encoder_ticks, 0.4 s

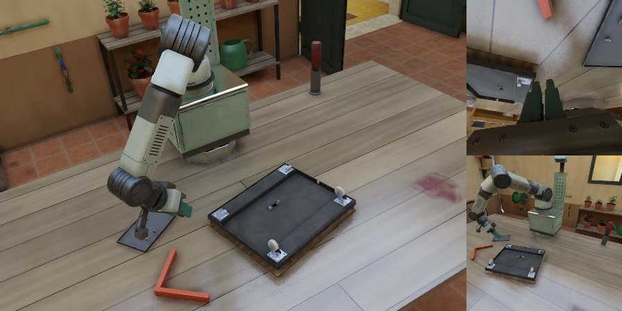R joints 16 64 -32 93 46 75 156, 355 -228 93, -23 55 -80, -77 -61 -20, 10. Camera 1191 -469 869, -73 35 -58, 48 87 -9
2235,2777,1683,3107,2566,2901,3818,10

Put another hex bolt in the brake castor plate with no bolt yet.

2289,2841,1622,3005,2489,2923,3824,10
